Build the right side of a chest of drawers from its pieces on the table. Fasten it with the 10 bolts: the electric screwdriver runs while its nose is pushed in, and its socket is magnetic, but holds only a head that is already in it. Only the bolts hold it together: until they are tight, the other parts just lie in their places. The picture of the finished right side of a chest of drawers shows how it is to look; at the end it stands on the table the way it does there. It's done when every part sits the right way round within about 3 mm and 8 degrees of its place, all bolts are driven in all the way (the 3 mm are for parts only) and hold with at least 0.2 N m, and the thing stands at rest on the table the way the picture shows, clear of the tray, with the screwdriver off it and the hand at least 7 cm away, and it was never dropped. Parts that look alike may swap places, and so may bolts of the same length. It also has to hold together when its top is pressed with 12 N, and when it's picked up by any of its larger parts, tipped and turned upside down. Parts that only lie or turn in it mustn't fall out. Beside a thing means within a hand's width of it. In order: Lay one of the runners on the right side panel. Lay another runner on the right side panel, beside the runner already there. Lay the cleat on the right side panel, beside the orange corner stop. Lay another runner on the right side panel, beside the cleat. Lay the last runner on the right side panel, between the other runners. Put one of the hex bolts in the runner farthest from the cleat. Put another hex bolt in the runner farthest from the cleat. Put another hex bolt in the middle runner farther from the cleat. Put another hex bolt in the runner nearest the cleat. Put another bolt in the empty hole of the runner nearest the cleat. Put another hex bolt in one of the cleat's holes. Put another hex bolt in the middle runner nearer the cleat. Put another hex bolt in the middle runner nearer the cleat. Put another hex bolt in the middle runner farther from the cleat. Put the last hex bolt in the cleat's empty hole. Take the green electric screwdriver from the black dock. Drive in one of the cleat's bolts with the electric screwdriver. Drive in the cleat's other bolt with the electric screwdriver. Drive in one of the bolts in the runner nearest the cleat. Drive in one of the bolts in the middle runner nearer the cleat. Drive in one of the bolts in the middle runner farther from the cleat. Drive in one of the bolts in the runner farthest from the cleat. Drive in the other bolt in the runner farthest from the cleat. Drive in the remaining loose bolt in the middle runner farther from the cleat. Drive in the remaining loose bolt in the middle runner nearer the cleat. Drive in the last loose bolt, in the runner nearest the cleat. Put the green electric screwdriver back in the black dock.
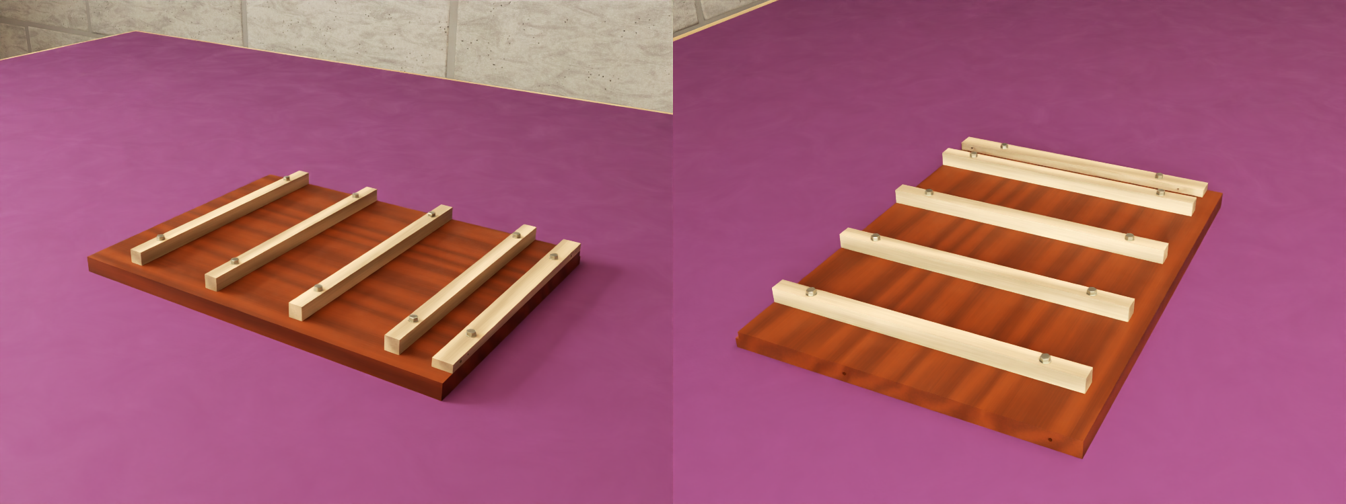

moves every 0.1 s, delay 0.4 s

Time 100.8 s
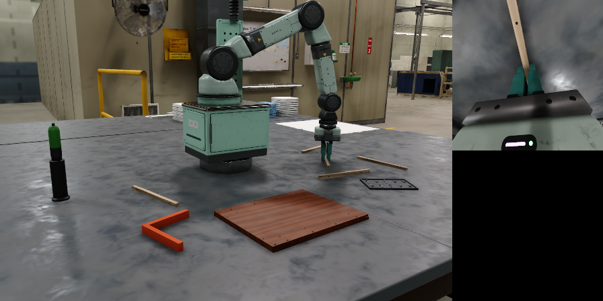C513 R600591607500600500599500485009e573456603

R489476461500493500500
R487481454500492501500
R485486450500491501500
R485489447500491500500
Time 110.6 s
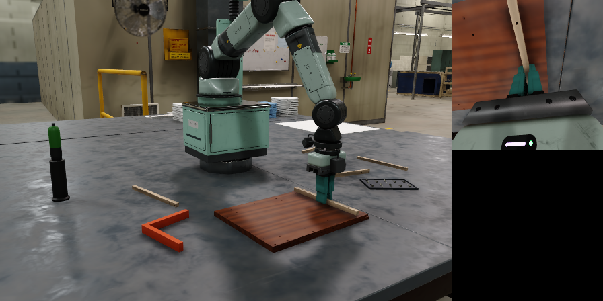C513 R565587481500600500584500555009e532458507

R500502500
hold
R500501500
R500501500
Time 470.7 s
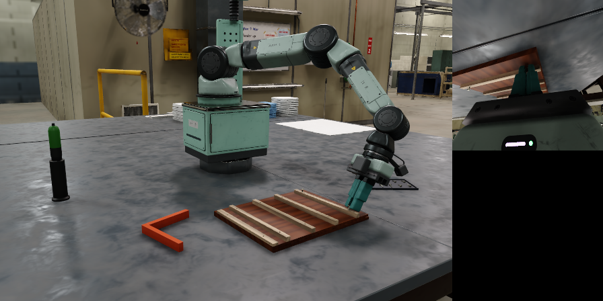C513 R578586466458588479543499410010e573485536

hold
hold
hold
hold
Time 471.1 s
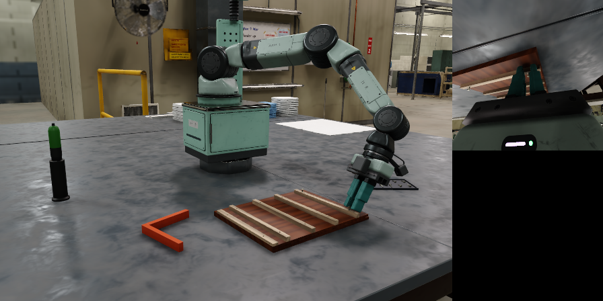C513 R578586466458588479543499410014e573485536

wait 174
R500498500
R501493501
R504486505500498501500
R511482515499493502500
R517482526498488503503
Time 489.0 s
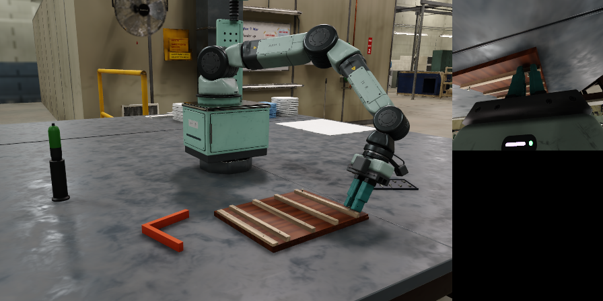C513 R578586466458588479543499410014e573485536

R524485533498485504500
R528489536498484504500
R527492536497484504496
R529493539497483503500
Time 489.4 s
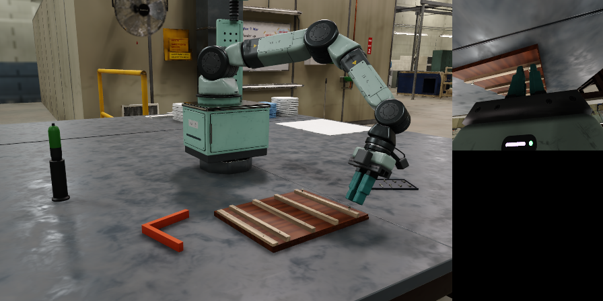C513 R582580470458587476549499413014e576478544

R529496537497483503500
R531498538496483503500
R528500537496484503500
R527502538496484503500
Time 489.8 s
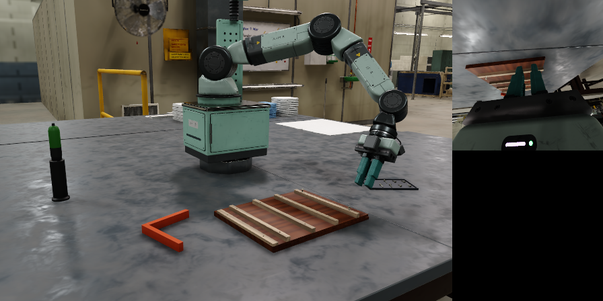C513 R593575486461584462569500427013e581474562

R527502539496483503500
R529503539496483502500
R530504540496483501500
R528506537496483501500
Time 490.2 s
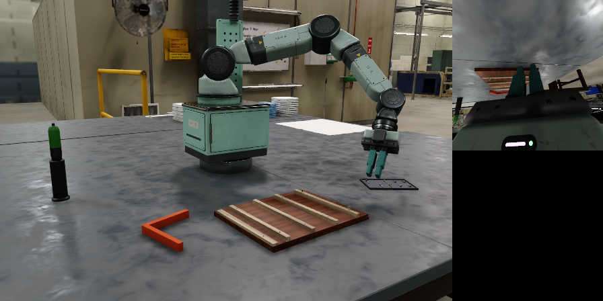C513 R606575502469580449585499447013e583475580

R527510538496483501500
R525513536496485501500
R522516530496487501500
R514517520497491500500
